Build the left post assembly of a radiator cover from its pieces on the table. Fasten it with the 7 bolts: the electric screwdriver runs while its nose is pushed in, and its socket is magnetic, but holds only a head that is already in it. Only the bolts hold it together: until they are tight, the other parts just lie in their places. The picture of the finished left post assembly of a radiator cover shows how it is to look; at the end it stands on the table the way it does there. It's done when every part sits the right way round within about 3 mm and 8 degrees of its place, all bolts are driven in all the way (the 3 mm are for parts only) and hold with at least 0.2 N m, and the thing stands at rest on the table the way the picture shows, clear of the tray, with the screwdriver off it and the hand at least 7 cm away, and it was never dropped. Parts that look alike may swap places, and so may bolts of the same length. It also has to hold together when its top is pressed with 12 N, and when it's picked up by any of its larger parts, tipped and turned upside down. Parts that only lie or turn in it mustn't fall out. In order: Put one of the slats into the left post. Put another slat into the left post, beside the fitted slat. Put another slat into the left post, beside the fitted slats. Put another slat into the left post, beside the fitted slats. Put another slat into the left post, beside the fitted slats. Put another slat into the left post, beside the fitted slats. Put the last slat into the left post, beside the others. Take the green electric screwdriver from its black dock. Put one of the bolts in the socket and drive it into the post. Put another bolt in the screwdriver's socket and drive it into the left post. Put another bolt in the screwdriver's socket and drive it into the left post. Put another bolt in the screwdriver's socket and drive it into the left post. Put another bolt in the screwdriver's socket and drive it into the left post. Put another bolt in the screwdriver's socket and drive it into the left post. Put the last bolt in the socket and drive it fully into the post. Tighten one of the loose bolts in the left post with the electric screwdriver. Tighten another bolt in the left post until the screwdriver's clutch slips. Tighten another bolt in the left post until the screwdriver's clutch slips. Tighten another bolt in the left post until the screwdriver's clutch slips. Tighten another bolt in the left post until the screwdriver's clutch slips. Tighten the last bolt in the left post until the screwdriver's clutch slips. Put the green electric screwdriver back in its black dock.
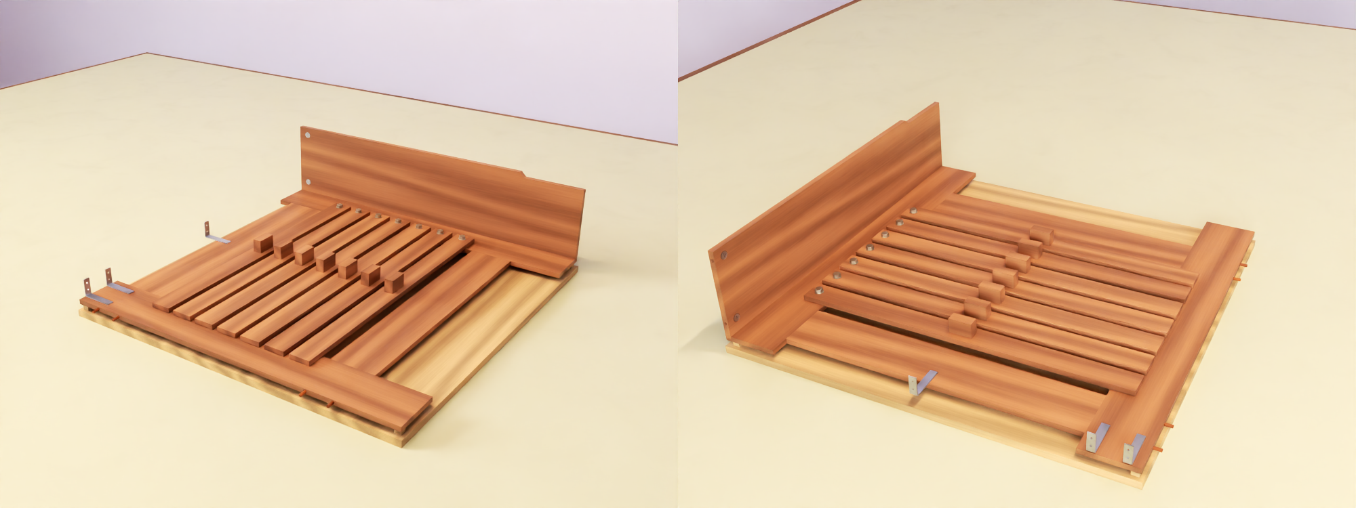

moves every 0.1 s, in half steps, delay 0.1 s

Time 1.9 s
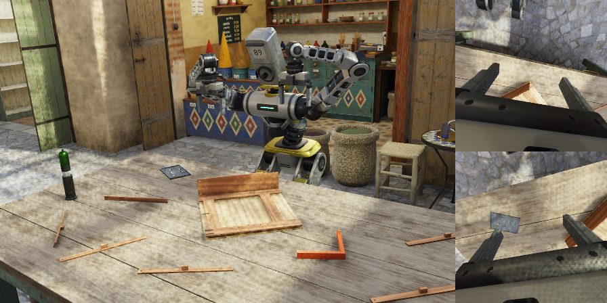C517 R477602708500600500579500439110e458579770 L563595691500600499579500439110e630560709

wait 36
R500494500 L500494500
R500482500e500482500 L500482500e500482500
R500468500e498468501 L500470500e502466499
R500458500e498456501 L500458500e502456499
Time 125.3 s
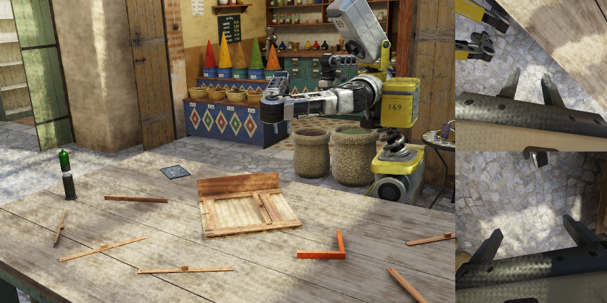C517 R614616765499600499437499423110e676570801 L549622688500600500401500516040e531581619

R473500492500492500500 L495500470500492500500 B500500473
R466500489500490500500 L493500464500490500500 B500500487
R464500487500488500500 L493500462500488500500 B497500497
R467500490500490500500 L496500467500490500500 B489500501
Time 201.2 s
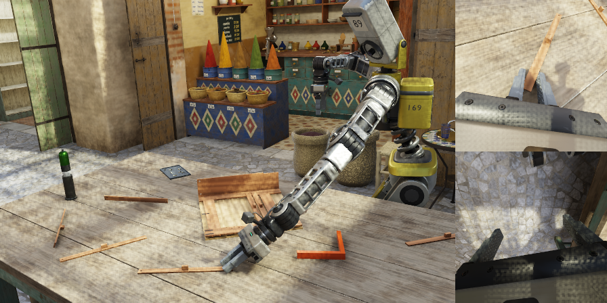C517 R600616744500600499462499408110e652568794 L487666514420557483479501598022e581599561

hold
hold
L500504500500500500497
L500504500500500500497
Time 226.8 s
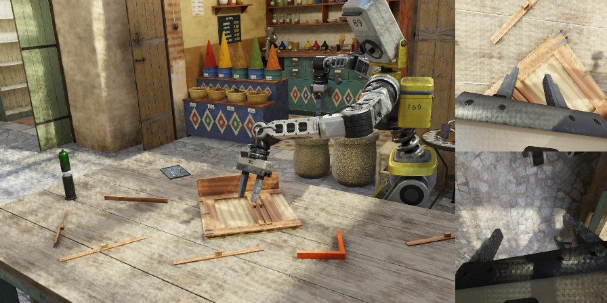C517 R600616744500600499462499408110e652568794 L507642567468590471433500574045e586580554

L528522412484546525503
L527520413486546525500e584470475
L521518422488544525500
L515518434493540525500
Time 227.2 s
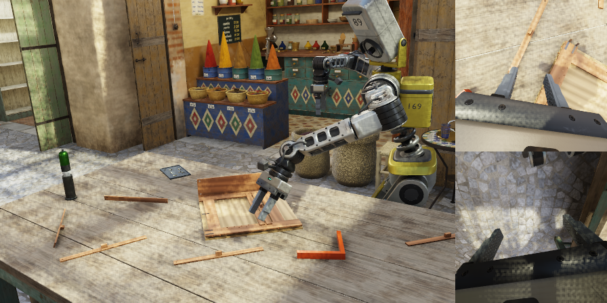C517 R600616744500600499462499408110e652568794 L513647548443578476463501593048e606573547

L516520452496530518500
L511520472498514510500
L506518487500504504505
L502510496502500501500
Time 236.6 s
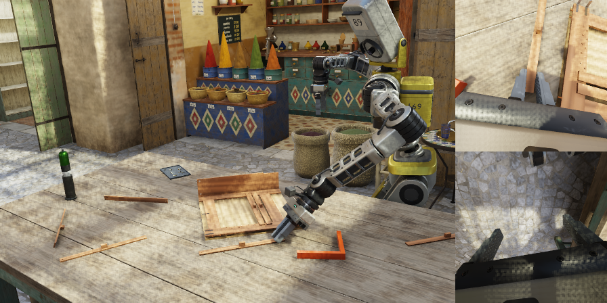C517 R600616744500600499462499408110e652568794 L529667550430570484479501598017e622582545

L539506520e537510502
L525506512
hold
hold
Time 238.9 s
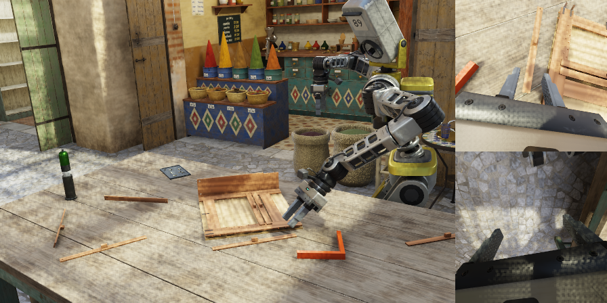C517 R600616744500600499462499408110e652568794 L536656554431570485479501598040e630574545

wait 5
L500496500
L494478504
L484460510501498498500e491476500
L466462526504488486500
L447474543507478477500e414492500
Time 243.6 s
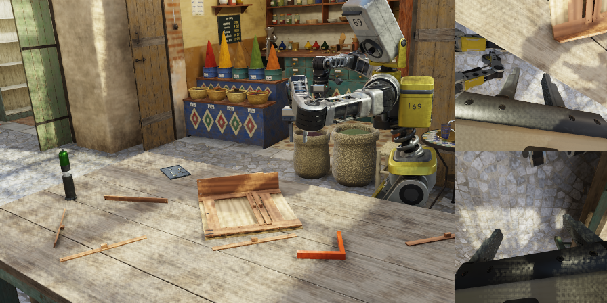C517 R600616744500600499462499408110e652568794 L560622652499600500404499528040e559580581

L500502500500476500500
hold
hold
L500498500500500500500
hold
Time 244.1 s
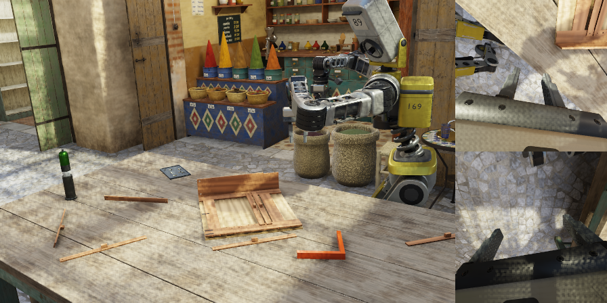C517 R600616744500600499462499408110e652568794 L560622652499600500401499513040e559580581

L500500500
hold
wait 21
L486504493
L466508482500498500500
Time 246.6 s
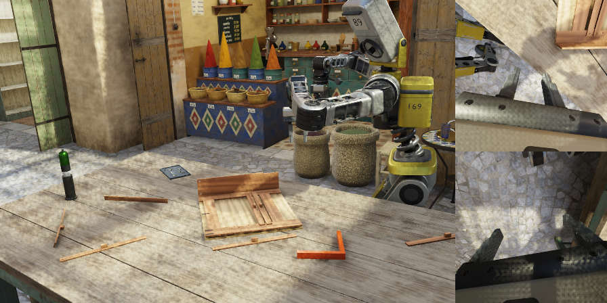C517 R600616744500600499462499408110e652568794 L559622652499600500401499513040e559580580

L446510470
L432512462500498500500
L422516455500496500500
L415522451
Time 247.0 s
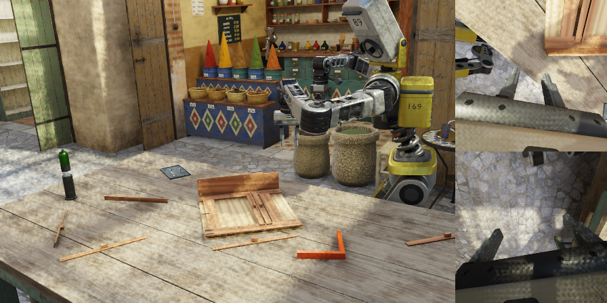C517 R600616744500600499462499408110e652568794 L549624646500600500401500512040e562581576

L413522450499496502500
L415520451499496502500
L412518452499496502500
L408520451499496502500
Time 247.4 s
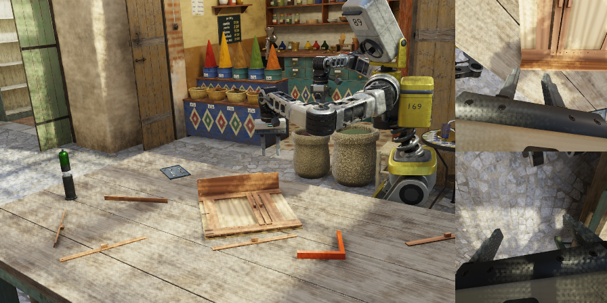C517 R600616744500600499462499408110e652568794 L528629634500600500400500508040e565582572

L414520447500496500500
L421520441502496501500
L429518434501496503500
L438520425499494502500e501496498
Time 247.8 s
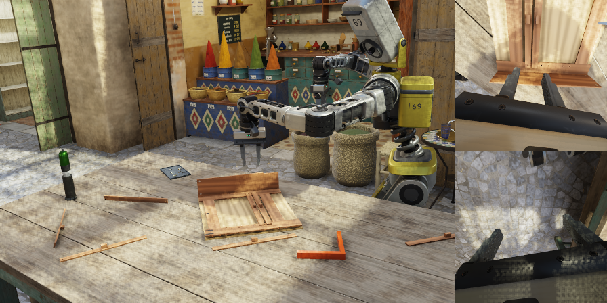C517 R600616744500600499462499408110e652568794 L511633623500600500400500506040e564583574

L453522416499492502500
L465522409499490502500
L479524404499490502500
L491526401499488502500
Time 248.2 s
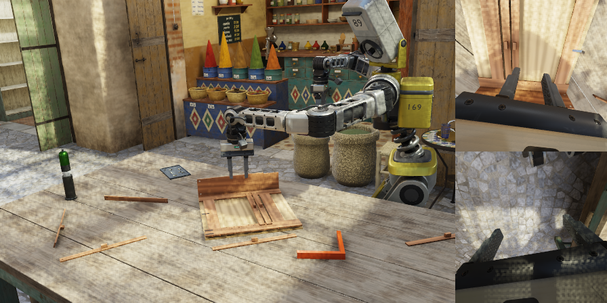C517 R600616744500600499462499408110e652568794 L500639602500600500400500499040e566584571

L506526401499488502500
L518522400500490500500
L523520403500490500500
L526522406500488500500
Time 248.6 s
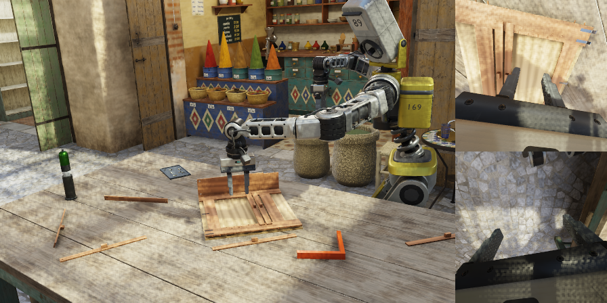C517 R600616744500600499462499408110e652568794 L501643582500600500400500492040e571584565

L528524407500490500500
L527526404500490500500
L526524411500490500500
L523520422500490500500
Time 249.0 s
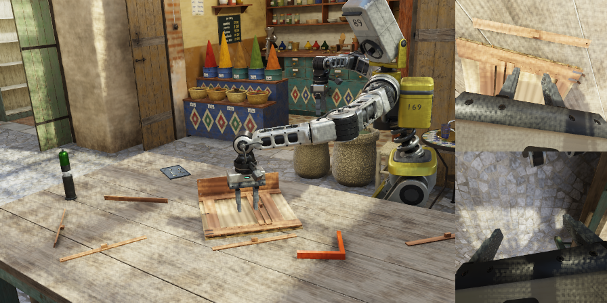C517 R600616744500600499462499408110e652568794 L507649561500600500401500484040e579584559

L514522447
L507526470
L503520488
L500508496
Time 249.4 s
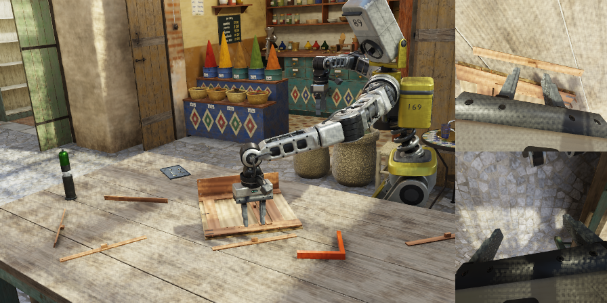C517 R600616744500600499462499408110e652568794 L511654549500600500402500479040e581584558

hold
hold
hold
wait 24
L499512502
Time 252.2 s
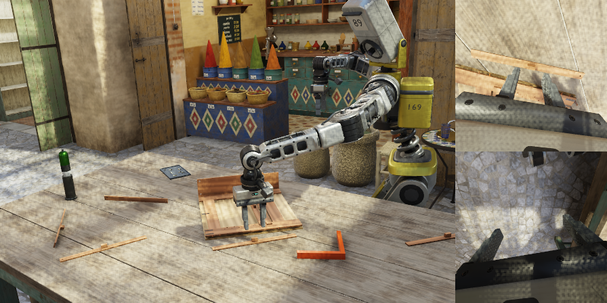C517 R600616744500600499462499408110e652568794 L511655548500600500402500479040e580584558

L499530502498498499497
L499540502498498499507
L501538503499498502496
L502532501
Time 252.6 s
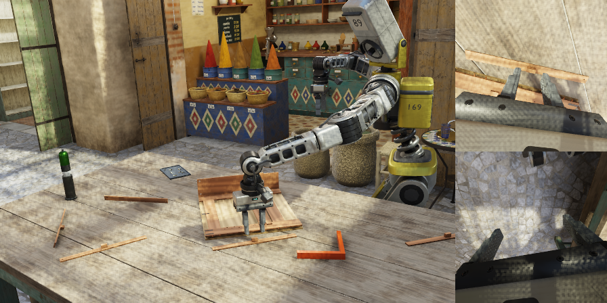C517 R600616744500600499462499408110e652568794 L511661549501600499402500479037e579586559

L500528500500500500500e489504508
L498520499
L498508499
hold
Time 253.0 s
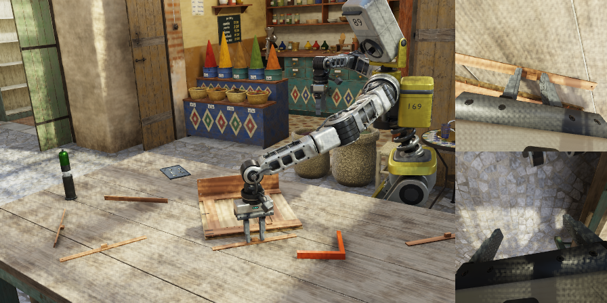C517 R600616744500600499462499408110e652568794 L511667549500600499402500478034e578587560

L499500502500500500476
hold
hold
hold
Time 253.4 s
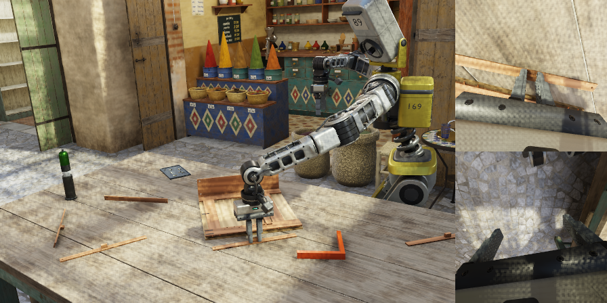C517 R600616744500600499462499408110e652568794 L511667549500600499402500478017e577587561

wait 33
L500498500
L499484502
L498462504
L499446513500502500500
L499438522500504500500
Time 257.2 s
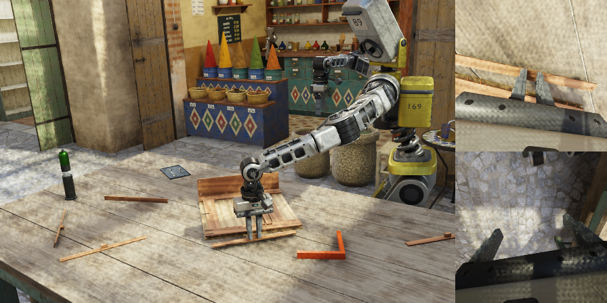C517 R600616744500600499462499408110e652568794 L510663549500600499402500478017e578586560

L498452532500522500500
L498474541500548500500
L500492553501564498500
L500500562500566500500
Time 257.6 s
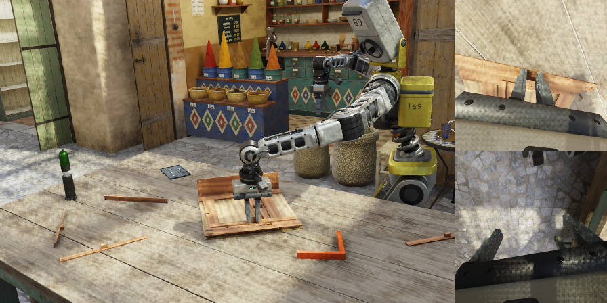C517 R600616744500600499462499408110e652568794 L510653556500600499400500497017e581583558

L497500569500566500500
L494498570500566500500
L493498572502566501500
L495498573502566501500
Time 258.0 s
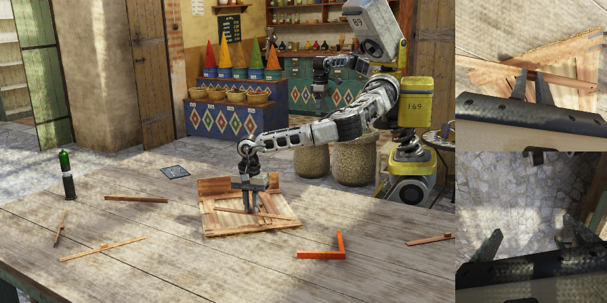C517 R600616744500600499462499408110e652568794 L509652570499600499411500546017e579584559

L497498572500566500500
L498500570500566500500e479500517
L498500565500566500500
L498500561500566500500
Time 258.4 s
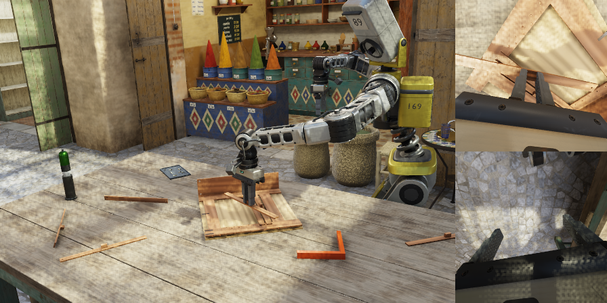C517 R600616744500600499462499408110e652567794 L509652586499600500446500584017e576584562

L500506553500554500500
L500512547500538500500
L500522533500520500500
L499528517
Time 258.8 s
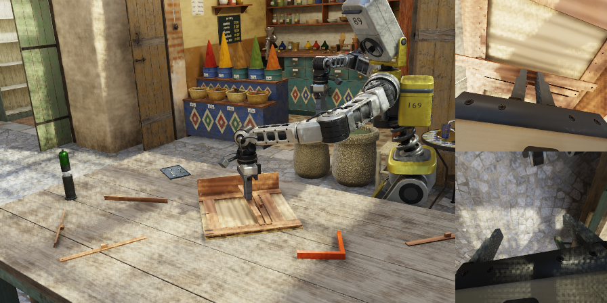C517 R600616744500600499462499408110e652567794 L508653598499600500484500599017e572586565

L497522505
L500508500502500501500
hold
L500500500500500500500
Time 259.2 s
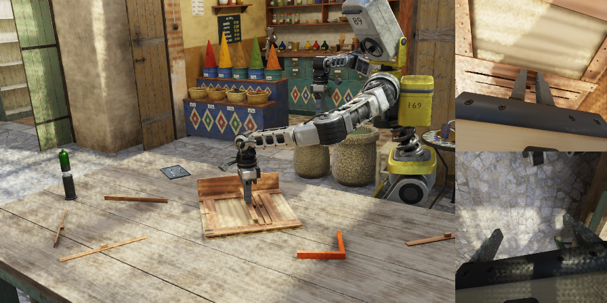C517 R600616744500600499462499408110e652567794 L508658601499600500487500599017e571588567

hold
hold
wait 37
L498508499
L497514501502500501500
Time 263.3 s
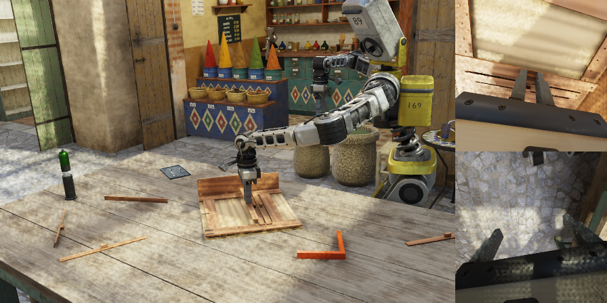C517 R600616744500600499462499408110e652567794 L508658601499600500487500599017e571588567

L497518501
L497516501
L498514499
L500512500
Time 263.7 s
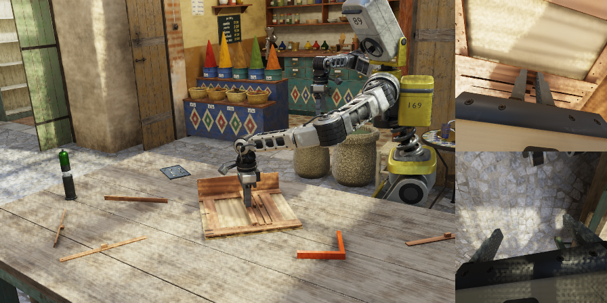C517 R600616744500600499462499408110e652567794 L508661601499600501487499599017e570589567

L502510501
L502508501
L500504500
L496504498
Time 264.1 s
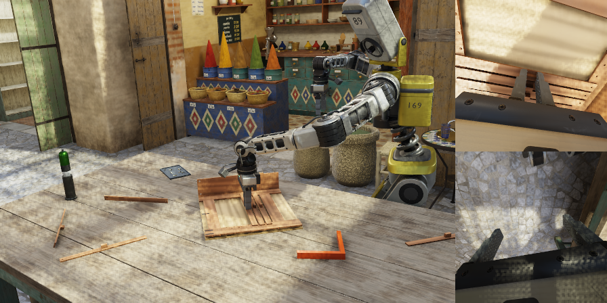C517 R600616744500600499462499408110e652567794 L508663601499600500487500599017e570590568

hold
L497504496
L502502496
L504502497
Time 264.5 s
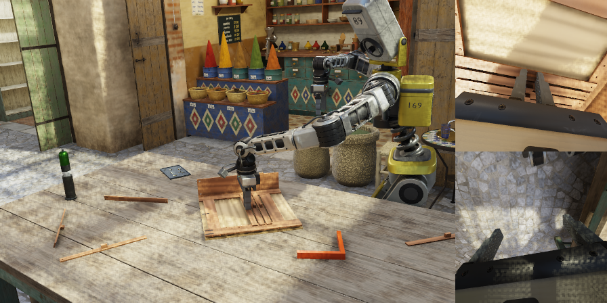C517 R600616744500600499462499408110e652567794 L507663600499600501486499599017e570590568

L504502500
L504502502
L501502503
L498502504
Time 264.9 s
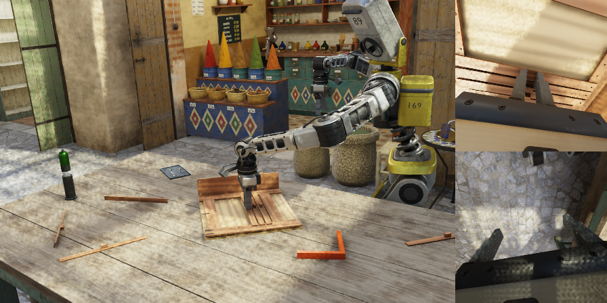C517 R600616744500600499462499408110e652567794 L508663600498600501487499599017e570590567

L496502503
hold
L498500499
L499502497
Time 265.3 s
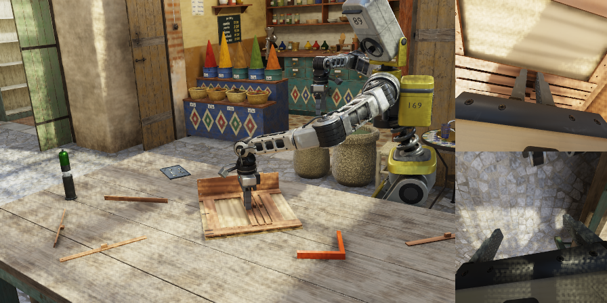C517 R600616744500600499462499408110e652567794 L508663600499600501486499599017e570590568

L500502496
L501502494
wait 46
L501502494500500500515
L501494494
L503484495
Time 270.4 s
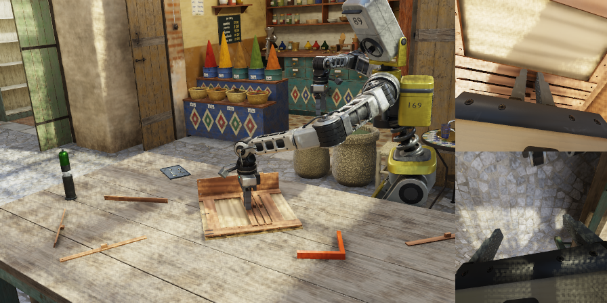C517 R600616744500600499462499408110e652567794 L508663600499600501487499599017e570590568

L503460499
L506438507
L527440528
L553456551
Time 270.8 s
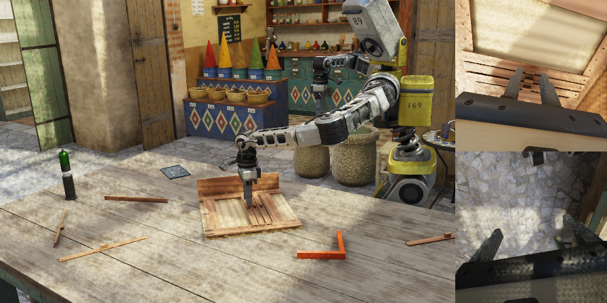C517 R600616744500600499462499408110e652567794 L508655600498600501487499599032e572587566

L568468567
L571474571
L570476572
L571474575499500497500
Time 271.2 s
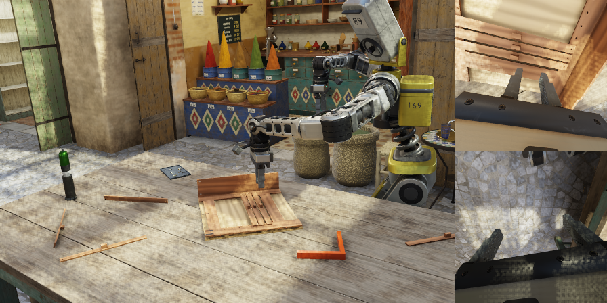C517 R600616744500600499462499408110e652567794 L522647613498600501487499599032e574585563

L574474574e485496513
L574476572
L574478572
L573478571
